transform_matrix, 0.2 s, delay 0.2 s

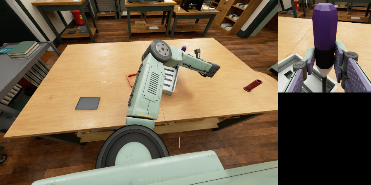R 814 -420 929, 95 17 -26, 18 -98 0, 30. Base. Head -8 54. Camera 229 -10 1340, 58 -8 -81, -14 -99 0
matrix: 0.257 0.176 0.950 0.814 0.051 -0.984 0.168 -0.420 0.965 0.005 -0.261 0.929; gripper: 0.030
base: 0.000 0.000 0.000
head: -0.138 0.942

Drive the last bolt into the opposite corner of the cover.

matrix: 0.264 0.177 0.948 0.814 0.046 -0.984 0.170 -0.422 0.963 -0.001 -0.268 0.927; gripper: 0.000
